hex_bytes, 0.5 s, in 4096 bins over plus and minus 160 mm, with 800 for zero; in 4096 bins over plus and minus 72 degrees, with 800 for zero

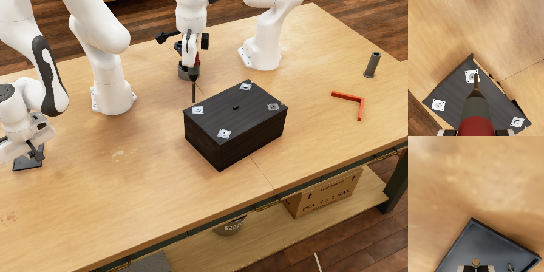R -597 960 861, -4 100 4, -70 0 -71, 2. L -36 654 991, -1 100 0, 9 0 100, 36. Camera 998, 0 71 70, 100 0 0

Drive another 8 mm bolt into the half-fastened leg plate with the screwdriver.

7FB8027B5800800800F5C800800800800800800FF0
